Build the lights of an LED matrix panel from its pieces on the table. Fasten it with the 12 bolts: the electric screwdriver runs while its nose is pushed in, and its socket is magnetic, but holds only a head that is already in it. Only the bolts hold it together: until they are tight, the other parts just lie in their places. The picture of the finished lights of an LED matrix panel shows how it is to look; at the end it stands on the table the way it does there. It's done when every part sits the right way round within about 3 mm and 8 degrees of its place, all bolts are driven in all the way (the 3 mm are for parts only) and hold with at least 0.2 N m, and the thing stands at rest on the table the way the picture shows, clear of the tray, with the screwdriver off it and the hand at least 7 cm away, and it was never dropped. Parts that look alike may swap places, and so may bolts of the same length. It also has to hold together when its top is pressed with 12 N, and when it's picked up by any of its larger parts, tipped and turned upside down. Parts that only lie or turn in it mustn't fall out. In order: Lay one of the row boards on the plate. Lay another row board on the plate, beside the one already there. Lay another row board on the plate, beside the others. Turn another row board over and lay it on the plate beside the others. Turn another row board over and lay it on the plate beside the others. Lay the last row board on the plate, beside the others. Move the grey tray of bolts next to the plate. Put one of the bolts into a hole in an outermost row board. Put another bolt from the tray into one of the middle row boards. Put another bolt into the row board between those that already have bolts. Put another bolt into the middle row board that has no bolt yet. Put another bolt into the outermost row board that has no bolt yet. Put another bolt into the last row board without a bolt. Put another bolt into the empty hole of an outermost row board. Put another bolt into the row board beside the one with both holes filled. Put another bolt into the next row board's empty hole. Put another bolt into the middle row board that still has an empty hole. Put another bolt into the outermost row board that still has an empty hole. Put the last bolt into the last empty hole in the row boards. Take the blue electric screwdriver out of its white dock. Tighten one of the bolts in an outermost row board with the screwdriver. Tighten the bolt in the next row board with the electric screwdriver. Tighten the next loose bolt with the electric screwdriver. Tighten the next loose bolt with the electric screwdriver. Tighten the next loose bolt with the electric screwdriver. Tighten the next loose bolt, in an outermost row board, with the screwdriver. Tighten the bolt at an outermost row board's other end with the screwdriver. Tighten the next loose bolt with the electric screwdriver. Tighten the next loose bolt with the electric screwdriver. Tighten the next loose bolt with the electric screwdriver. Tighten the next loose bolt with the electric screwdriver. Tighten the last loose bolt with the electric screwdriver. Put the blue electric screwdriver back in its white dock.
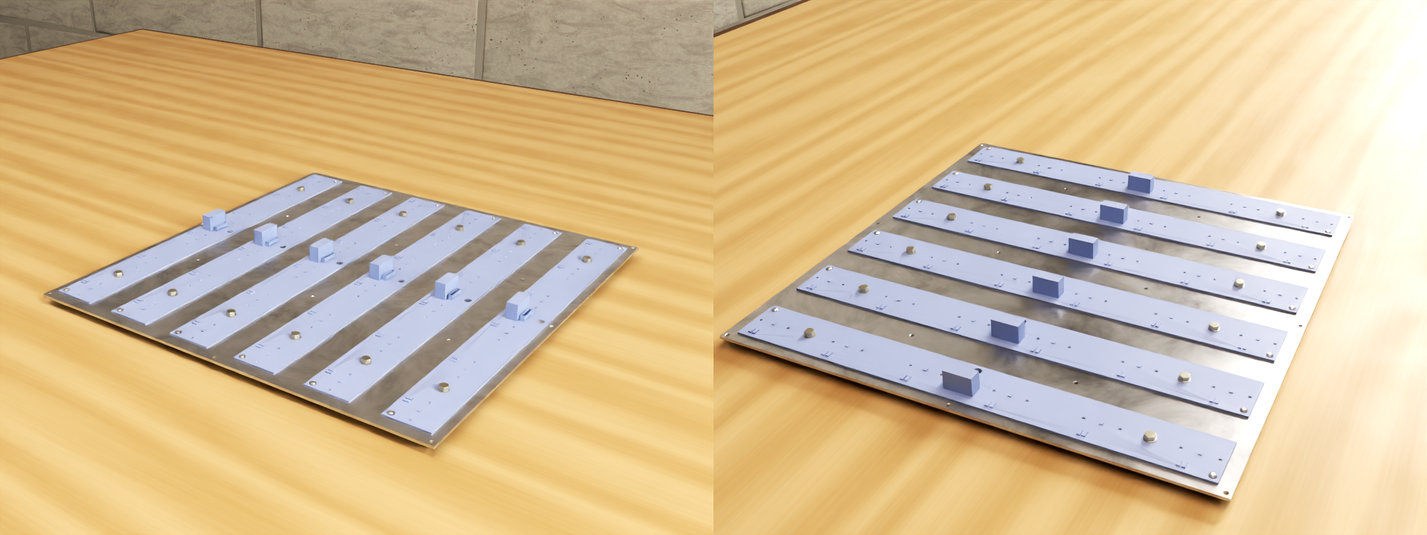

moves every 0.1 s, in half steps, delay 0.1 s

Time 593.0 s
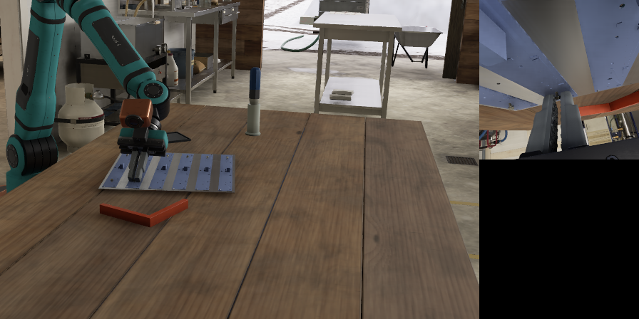C517 R442625606491565425599500488006

hold
hold
hold
hold
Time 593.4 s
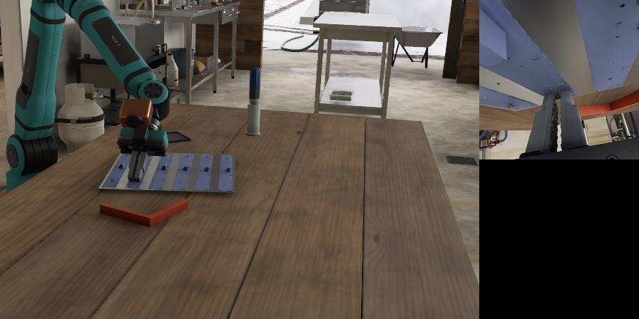C517 R442625606491565425599500488006

hold
hold
hold
hold
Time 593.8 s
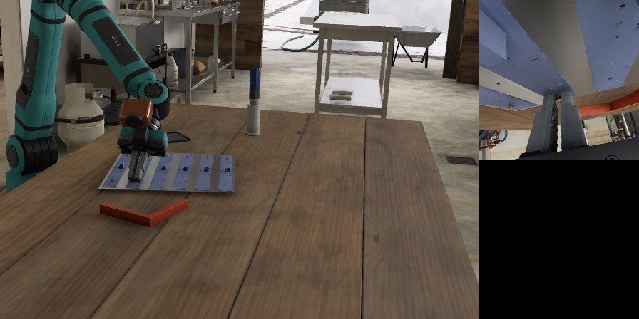C517 R442625606491565425599500488006

hold
hold
hold
hold
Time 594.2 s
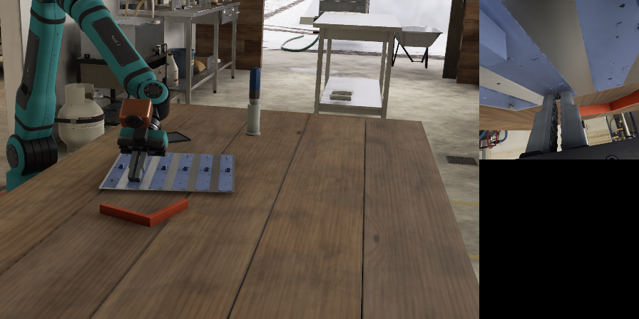C517 R442625606491565425599500488006

R498498499500500500509
hold
R498498499500500500514
R500498500500500500505
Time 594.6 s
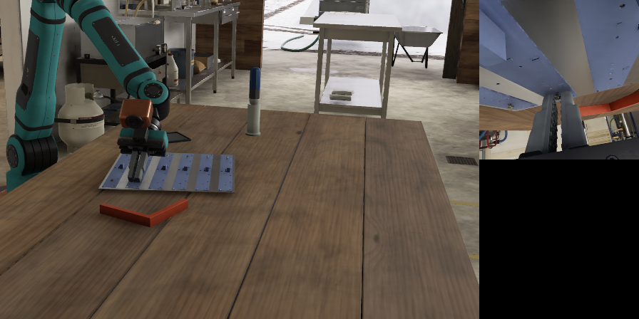C517 R442626606491565425599500488007

R499492502
R499472502
R498452506500502500500
R495446513503504499500
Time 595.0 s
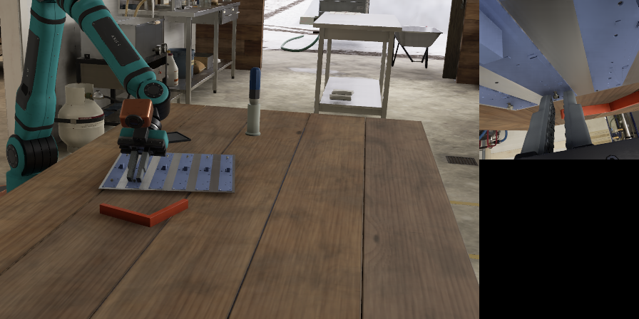C517 R442625606491565425599500488012

R493456530505510498500
R493472553511518498500
R492484578518526496500
R490496596523532496500
